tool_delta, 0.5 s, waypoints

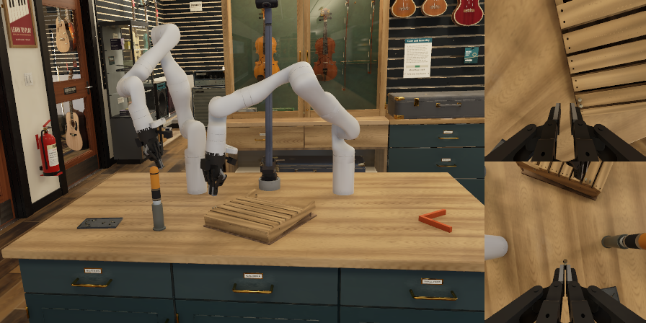R -343 420 1714, 27 96 0, -27 8 -96, 2. L -130 506 1623, -12 99 2, 63 9 -77, 14. Camera 633, -1 24 97, 100 4 0

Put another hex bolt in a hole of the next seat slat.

R573481580501542487498 L507465493511485538500
